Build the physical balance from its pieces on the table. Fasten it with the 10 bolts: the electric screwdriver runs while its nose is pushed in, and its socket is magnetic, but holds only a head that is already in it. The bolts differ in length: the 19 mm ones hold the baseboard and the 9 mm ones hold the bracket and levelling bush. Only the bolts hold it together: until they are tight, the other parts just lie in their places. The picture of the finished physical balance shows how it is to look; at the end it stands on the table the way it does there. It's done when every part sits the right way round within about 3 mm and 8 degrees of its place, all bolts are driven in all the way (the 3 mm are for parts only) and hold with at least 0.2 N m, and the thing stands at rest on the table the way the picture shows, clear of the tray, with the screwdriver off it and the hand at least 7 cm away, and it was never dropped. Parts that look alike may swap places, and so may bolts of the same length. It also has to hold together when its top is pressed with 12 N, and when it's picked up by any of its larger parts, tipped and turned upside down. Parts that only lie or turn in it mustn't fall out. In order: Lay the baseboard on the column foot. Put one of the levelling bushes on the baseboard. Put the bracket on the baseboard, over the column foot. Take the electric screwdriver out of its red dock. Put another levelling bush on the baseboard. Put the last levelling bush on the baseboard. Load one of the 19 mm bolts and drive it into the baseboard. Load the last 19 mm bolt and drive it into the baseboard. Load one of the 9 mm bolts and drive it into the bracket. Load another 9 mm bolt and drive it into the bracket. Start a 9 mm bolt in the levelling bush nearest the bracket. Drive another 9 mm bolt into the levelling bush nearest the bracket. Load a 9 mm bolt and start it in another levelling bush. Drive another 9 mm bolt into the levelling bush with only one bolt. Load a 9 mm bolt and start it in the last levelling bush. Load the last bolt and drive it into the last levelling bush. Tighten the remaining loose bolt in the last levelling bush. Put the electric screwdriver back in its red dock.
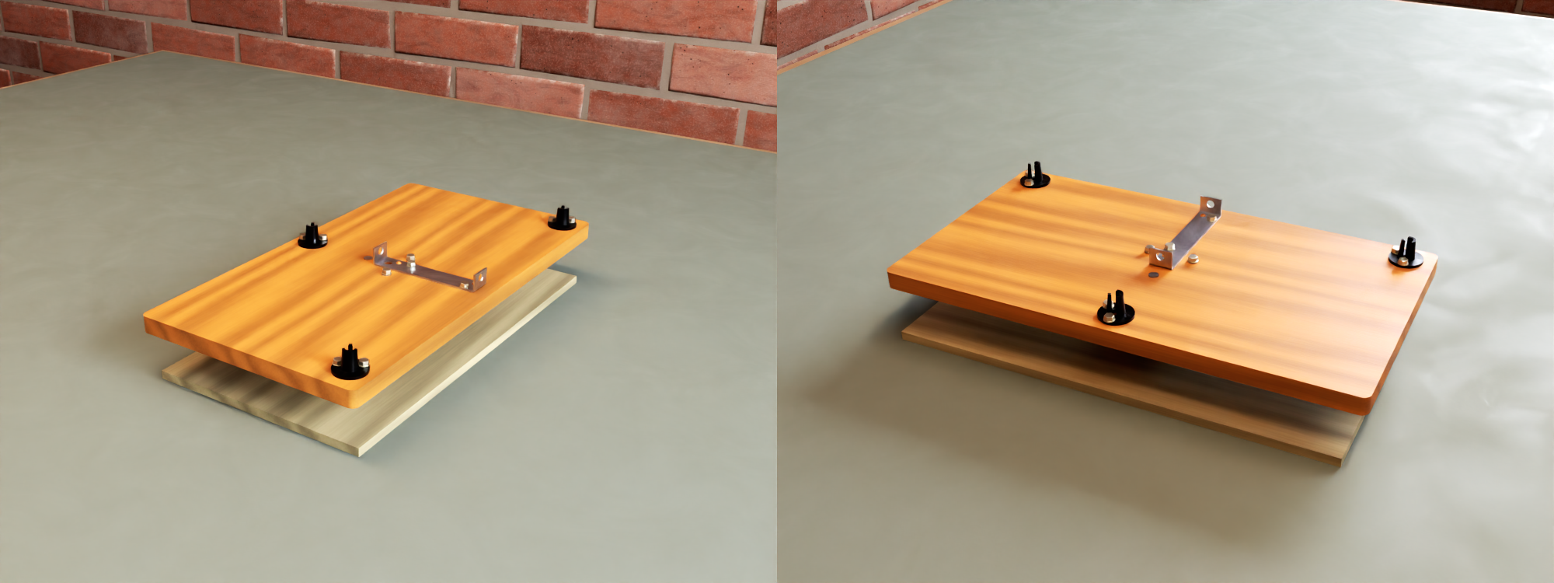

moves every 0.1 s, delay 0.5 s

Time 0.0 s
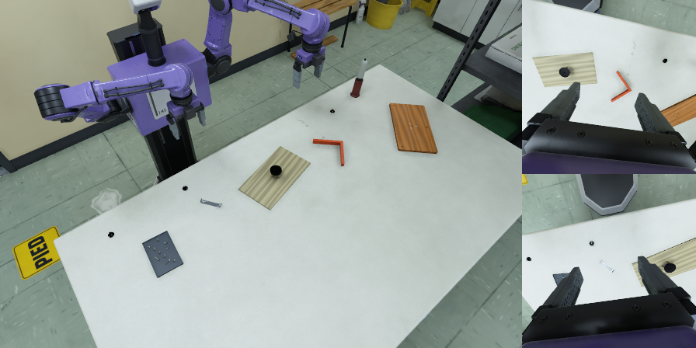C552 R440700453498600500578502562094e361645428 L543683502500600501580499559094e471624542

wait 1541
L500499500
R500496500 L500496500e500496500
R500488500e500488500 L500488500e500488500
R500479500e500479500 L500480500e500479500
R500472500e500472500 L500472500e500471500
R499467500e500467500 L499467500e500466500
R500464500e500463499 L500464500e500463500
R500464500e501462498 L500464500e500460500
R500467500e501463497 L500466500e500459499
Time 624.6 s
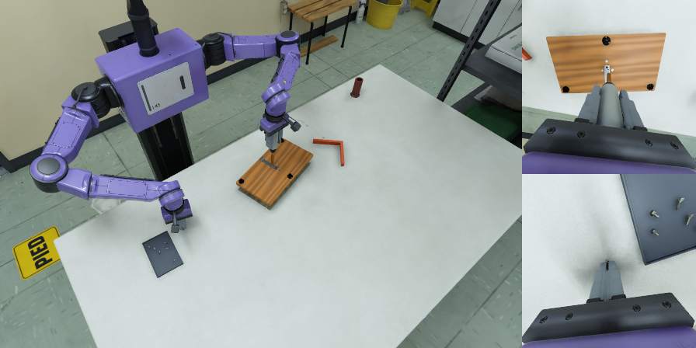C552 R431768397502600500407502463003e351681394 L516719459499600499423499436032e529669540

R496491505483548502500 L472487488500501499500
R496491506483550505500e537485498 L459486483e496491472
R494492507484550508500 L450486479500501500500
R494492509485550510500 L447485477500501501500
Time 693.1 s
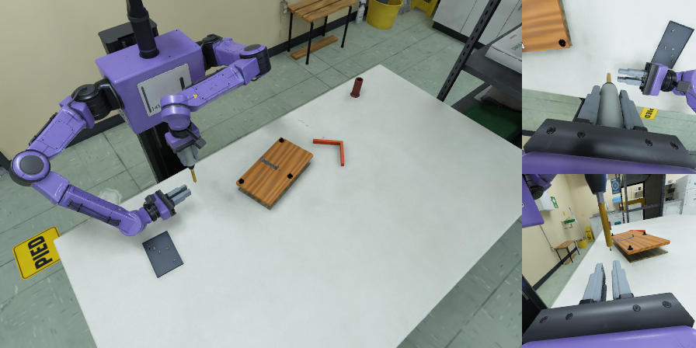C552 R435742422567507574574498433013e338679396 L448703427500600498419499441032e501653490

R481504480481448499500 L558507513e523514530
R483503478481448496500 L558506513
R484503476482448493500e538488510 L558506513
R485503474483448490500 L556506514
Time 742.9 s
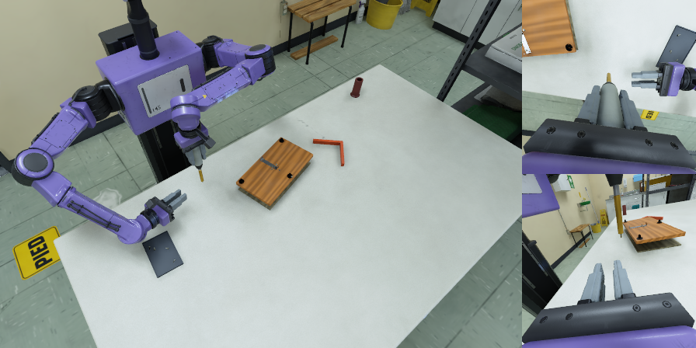C552 R431744419553519582584498446019e343676395 L454705428500600498420499441032e504655493

R483505467474451490500 L557506512
R485504467476451487500 L557505513e516514528
R488502466478452483500 L556505513
R490503466481452480500e470492499 L556505514
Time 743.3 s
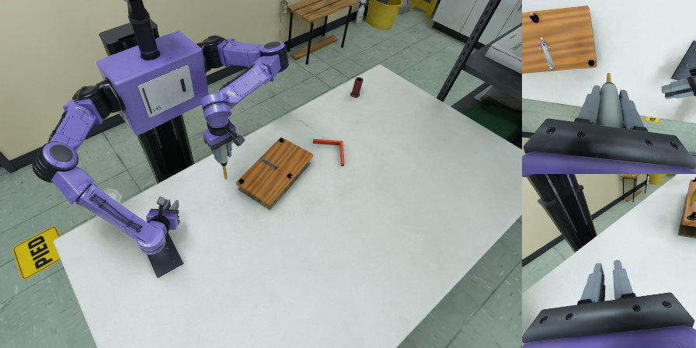C552 R421747408492555583599498511019e367666394 L478708434500600498420499441032e517660507

R493503468484451477500 L556505514
R495504471488451475500 L555505515
R497504475492452473500e443516501 L552506514e507511520
R500505479496452472500 L548507514
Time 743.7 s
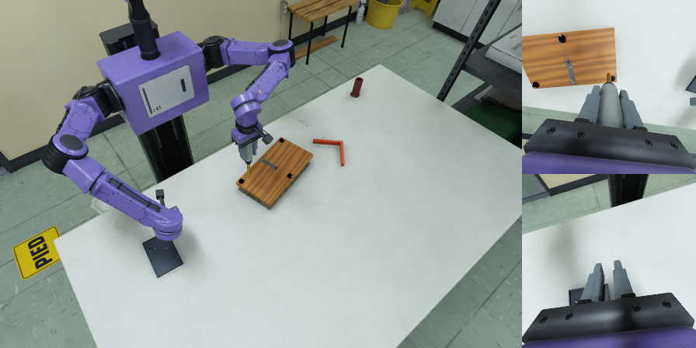C552 R415749396462577552580499560019e370661395 L496710438500600498419499441032e522663515

R500510481498459476500 L537510511
R498518481500469482500 L522514506
R496524483501482490500 L509513502
R497525489501491495500 L503508500
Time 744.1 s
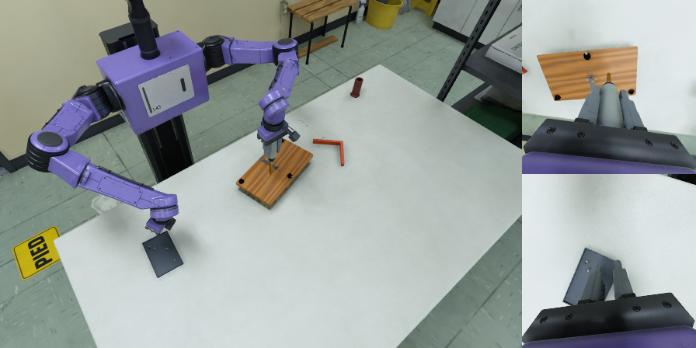C552 R413751382471595508524499597019e352661395 L519713444500600499420499441032e527668526

R498520495
R499511500
hold
hold
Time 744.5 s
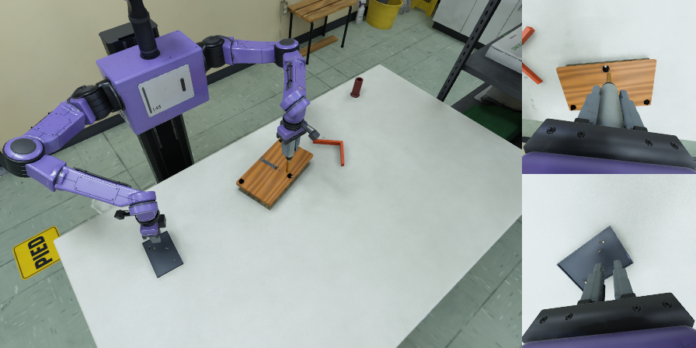C552 R414754376495600498480501598019e339667397 L531716447500600498420499441032e528671529

hold
hold
hold
hold
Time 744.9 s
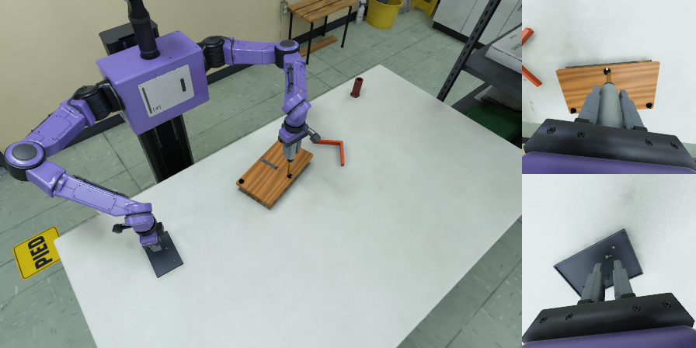C552 R413762373500600499472501596019e339671396 L532719447500600499420499441032e528672529

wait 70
R498502499 L499500500
R495507499 L499502499
R493512499e496508501 L499503498
R494513499 L499503499
R496511499 L499502500
R498507500 L500503500
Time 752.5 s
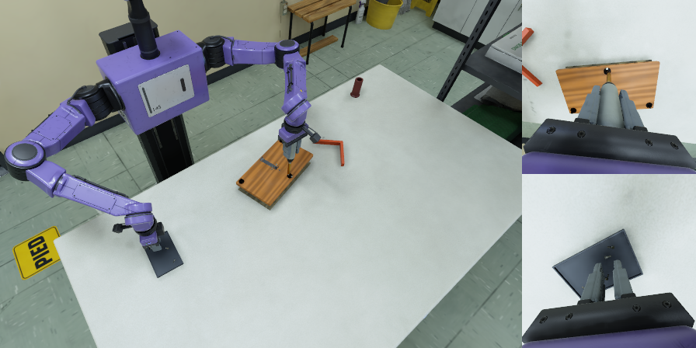C552 R413762373500600499472501596019e338671396 L532718447500600499420499441032e528672529

R500505501
hold
R500501500 L500501500
hold
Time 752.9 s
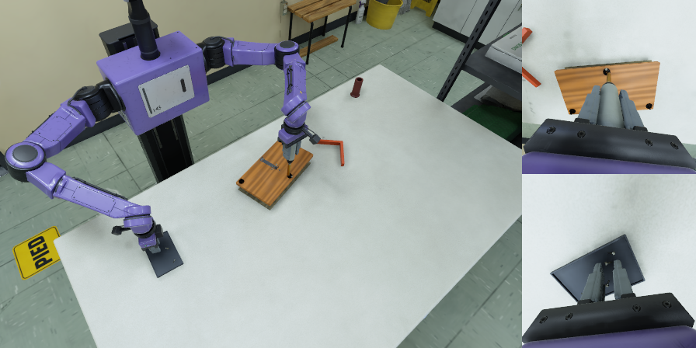C552 R411766372500600499472501596019e338673397 L532720447500600499420499441032e528673529

hold
hold
hold
hold
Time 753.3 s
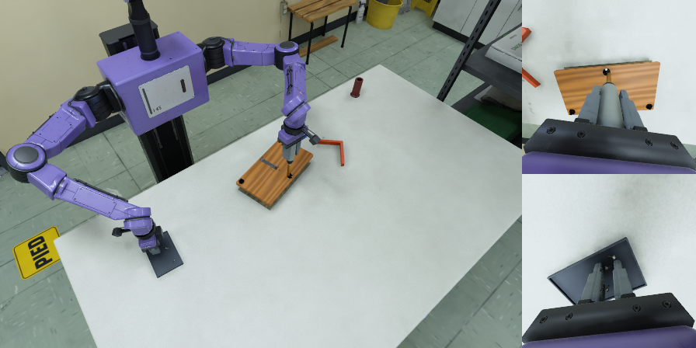C552 R411767373500600499472501596019e338673396 L532720447500600498420499441032e528673528

hold
hold
hold
hold
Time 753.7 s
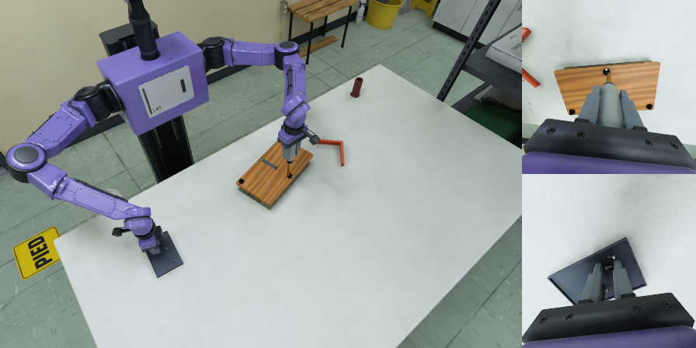C552 R411767373500600499472501596019e338673396 L532720447500600498420499441032e528673528

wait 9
R500501500500500500497
R500501500500500500509 L500500500
R500501500500500500497 L499499499
L499498499
L499498498
R500501500500500500496
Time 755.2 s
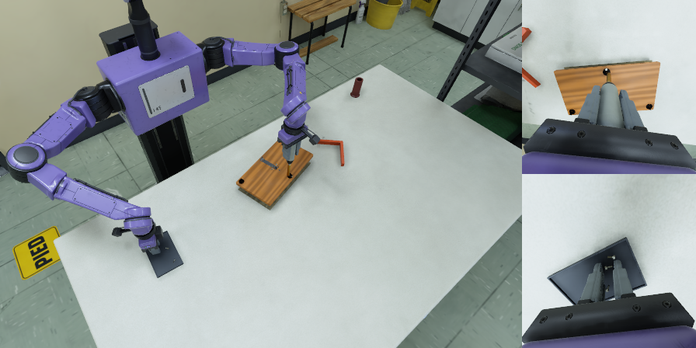C552 R411767373500600499472501596019e338673396 L532720447500600499420499441032e528673528

R500501500500500500509 L500499499
R500501500500500500497 L500500500
L500501501
R500501499500500500497
